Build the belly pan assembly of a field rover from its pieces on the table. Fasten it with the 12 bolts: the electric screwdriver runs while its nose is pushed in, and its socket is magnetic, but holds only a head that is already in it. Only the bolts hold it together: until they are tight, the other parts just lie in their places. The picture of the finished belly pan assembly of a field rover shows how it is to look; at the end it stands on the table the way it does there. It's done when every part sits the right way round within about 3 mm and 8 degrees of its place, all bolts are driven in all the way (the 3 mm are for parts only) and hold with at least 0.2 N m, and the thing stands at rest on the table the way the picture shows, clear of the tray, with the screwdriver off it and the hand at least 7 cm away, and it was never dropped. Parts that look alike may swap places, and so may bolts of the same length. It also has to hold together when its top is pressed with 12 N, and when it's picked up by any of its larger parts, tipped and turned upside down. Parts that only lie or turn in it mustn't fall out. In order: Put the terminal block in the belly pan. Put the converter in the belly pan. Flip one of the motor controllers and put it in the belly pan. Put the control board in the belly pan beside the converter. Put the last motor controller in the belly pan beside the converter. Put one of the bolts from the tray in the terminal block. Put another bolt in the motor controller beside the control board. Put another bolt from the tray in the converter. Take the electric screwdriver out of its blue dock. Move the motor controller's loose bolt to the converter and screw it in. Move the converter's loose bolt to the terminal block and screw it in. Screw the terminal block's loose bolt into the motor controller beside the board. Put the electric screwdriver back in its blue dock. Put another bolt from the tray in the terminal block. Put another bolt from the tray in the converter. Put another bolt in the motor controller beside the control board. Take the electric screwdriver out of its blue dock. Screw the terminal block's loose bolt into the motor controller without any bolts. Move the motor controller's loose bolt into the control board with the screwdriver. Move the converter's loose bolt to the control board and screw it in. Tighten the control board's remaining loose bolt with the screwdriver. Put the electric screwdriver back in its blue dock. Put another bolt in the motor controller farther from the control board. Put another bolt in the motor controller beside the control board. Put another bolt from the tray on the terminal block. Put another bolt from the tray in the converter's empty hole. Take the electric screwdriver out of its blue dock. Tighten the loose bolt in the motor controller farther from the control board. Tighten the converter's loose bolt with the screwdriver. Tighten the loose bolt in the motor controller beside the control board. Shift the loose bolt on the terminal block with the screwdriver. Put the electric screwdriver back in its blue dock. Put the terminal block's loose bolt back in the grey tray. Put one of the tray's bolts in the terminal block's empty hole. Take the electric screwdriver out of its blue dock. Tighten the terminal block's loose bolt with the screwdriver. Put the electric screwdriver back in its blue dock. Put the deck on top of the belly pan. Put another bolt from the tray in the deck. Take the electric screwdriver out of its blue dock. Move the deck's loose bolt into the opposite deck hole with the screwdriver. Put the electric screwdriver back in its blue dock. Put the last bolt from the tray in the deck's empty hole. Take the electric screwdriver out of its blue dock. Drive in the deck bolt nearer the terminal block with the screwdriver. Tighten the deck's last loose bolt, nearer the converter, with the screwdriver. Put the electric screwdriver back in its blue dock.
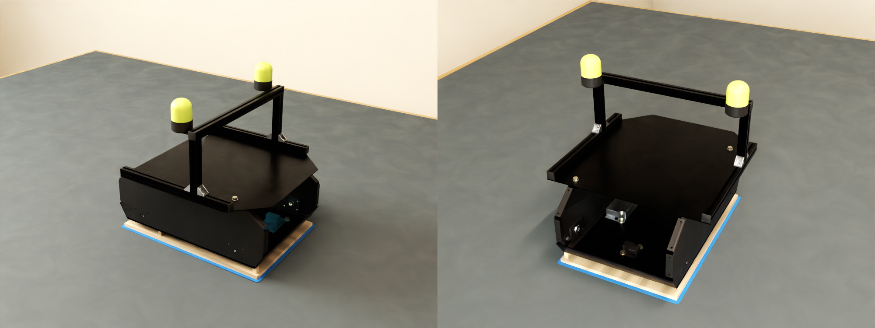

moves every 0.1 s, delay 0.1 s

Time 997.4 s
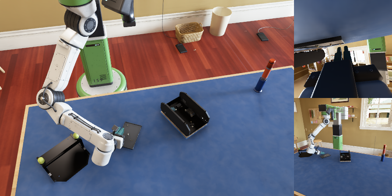C548 R471756422525546585404500528009e396700426

hold
hold
R500500500
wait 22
R503500499
R509500497
R514500496
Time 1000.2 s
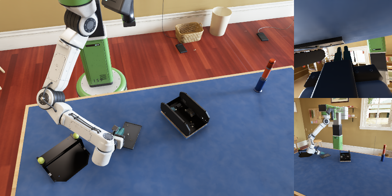C548 R472756421525547585404500528009e397700425

R515501496
R514501497
R511501497
R507502497
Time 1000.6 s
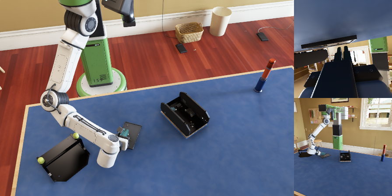C548 R478756420524547585404500528009e402701423

R504504499
R501504500
R500504500
R500504500
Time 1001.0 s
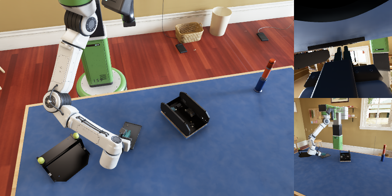C548 R479758419525547585404500528009e404701423

R500504501
hold
R500501500
hold
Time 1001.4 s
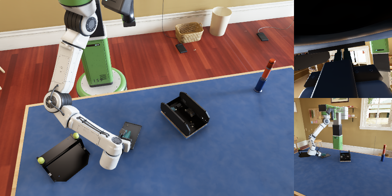C548 R479759419525547585404500528009e404701423

hold
hold
hold
R500500500500500500491
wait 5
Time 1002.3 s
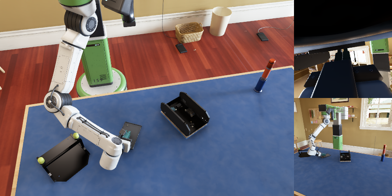C548 R479759419525547585404500528005e404701423

hold
hold
hold
hold
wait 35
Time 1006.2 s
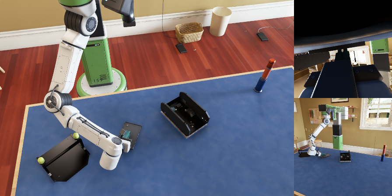C548 R479759419525547585404500528005e404701423

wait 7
R500496501500499499500
R502485502498498496500e492495498
R505477504494496492500
R509480508490491485500
R512488511487487479500
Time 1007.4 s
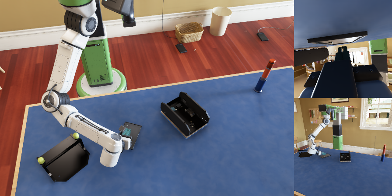C548 R480754420525549584403507525005e401700423

R513492512485485476500
R513493511484485476500
R514494511484484478500
R514494511484483478500
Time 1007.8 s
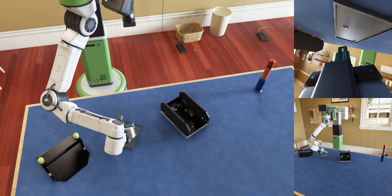C548 R485750425526558578409541499005e399702426

R514494511484482479500
R514494511484482479500
R515494511484481480500e501500500
R514494510484481481500
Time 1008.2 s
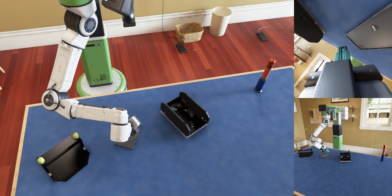C548 R492747430526567569431563465005e400704428

R514494510484480481500
R514494510484479482500
R515494510483479483500
R515494510483479483500
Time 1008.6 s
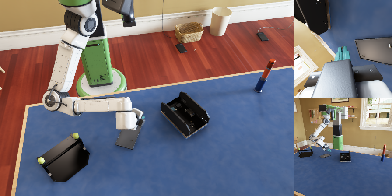C548 R498745434527575560465566433005e401704428

R515494509484478484500
R515494509484477485500
R515494509483477486500
R515494510483477486500
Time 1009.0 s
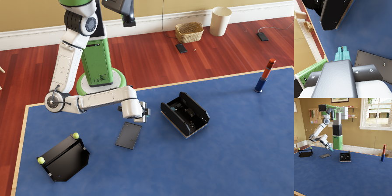C548 R504742438527582550506551414005e404703425

R515494510484476487500
R515493510484476488500
R516493510483475489500
R516493510483475490500
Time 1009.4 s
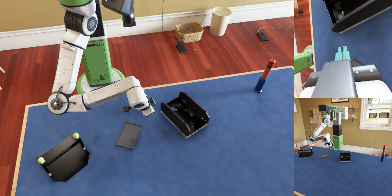C548 R511739443528588538549520415005e411700419

R517493510483475491500
R517493509483474491500
R517493509484474492500
R516493509484474493500
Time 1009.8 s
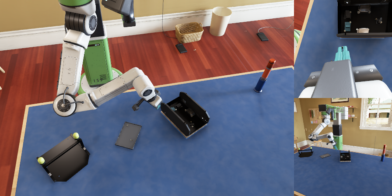C548 R518737446528592527576496435005e418696414

R517493510483474494500
R517493511483473495500
R517492511483473496500e535477484
R517491510484473496500
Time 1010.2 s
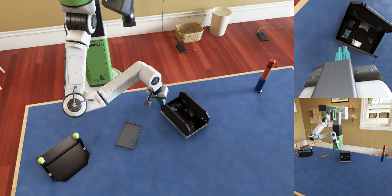C548 R525734451528595515593477473005e431689407

R517492511484473497500
R517493511484473498500
R517493512483473499500
R516492513483473500500
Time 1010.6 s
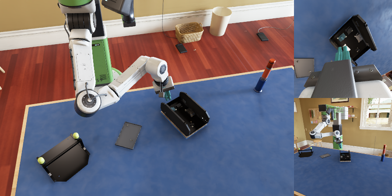C548 R532731455529596503594471519005e447679402

R517492513483473501500
R517494512484473502500
R517498512484473503500
R515506512484475504500
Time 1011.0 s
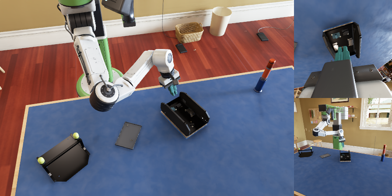C548 R540728460529595491578482560005e465668403

R512523510487480503500
R507538507492487502500
R503546503497494501500
R501545502
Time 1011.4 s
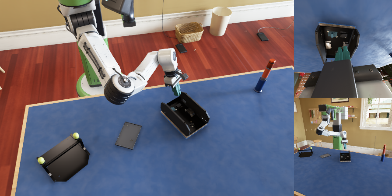C548 R545737464528594481557499582005e478665408

R500536501
R499524501
R499511500
R500503500
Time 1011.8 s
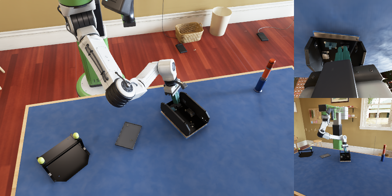C548 R545753465528594481555500583005e477674412

R500500500500500500500
hold
hold
R500499500
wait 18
R500502500
R500505500
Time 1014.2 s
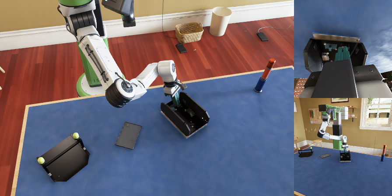C548 R545753465528594481555500583005e477675412

R500506500
R500504500
R500503499499500500500
hold
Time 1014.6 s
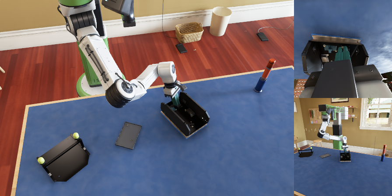C548 R545755465528594481555500583005e477676413

hold
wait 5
R500501500
hold
R500501500
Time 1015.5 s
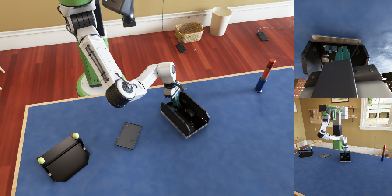C548 R545756465528594481555500583005e477676413

R500501500
R500501500
R500501500
hold
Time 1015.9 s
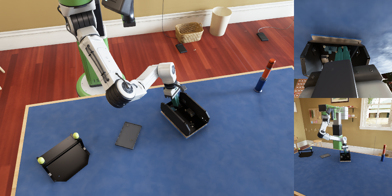C548 R545757465528594481555501583005e477676413

hold
R500500500
hold
hold
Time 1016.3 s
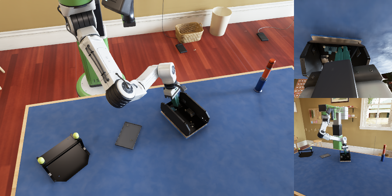C548 R545757465528594481555500583005e477676413

hold
hold
R500500500500500500515
R500500500500500500504
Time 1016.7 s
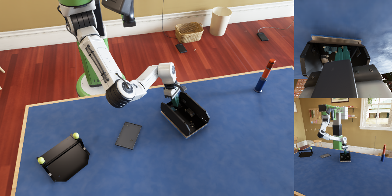C548 R545757465528594481555500583005e477676413

hold
R500499500
R501498500
R501496500
